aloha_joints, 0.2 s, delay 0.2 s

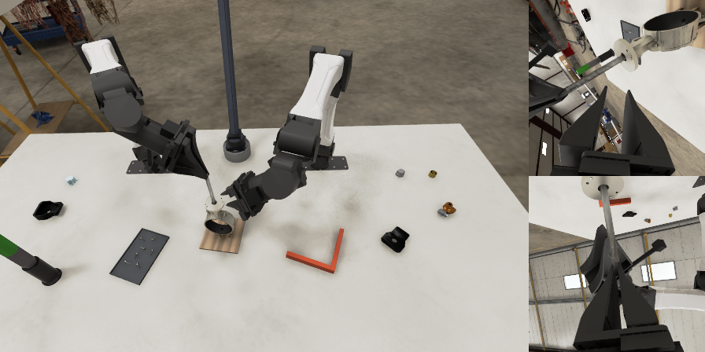R joints 31 -4 93 43 50 -31, 342 -25 263, 16 85 -50, -98 18 -2, 5. L joints 22 8 96 37 38 11, 364 25 204, 6 -88 -47, 54 43 -72, 26. Camera 752 130 717, -66 -3 -75, -1 100 -3
[0.388, 0.145, 1.673, 0.637, 0.658, 0.197, 0.34, 0.534, -0.077, 1.619, 0.750, 0.867, -0.539, 0.07]

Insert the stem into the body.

[0.388, 0.145, 1.673, 0.637, 0.658, 0.197, 0.34, 0.533, -0.050, 1.643, 0.743, 0.851, -0.572, 0.02]
